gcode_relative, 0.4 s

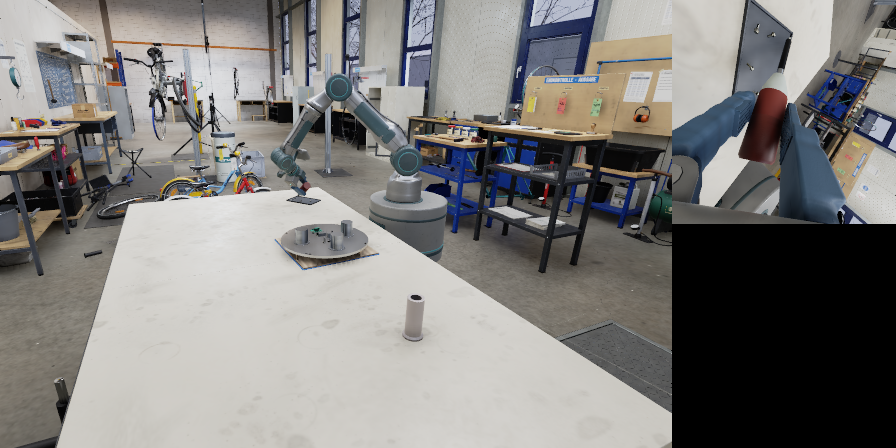R 373 -333 95, -59 -51 -63, -48 -40 78, 37. Base. Camera 941 1381 530, -37 -87 -33, -92 39 1

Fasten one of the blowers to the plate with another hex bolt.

G91 G1 X-0.3 Y11.0 Z4.4 A0.0 B0.0 C0.0 S27.5
